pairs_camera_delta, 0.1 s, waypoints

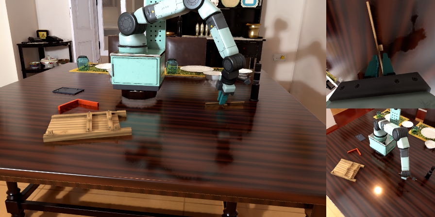R 285 -41 1326, -8 69 71, 13 72 -68, 16. Camera 429, 1 -94 -33

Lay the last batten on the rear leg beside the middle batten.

position x=-2 y=+5 z=+7 rotation rx=+0.0 ry=+0.0 rz=-0.3
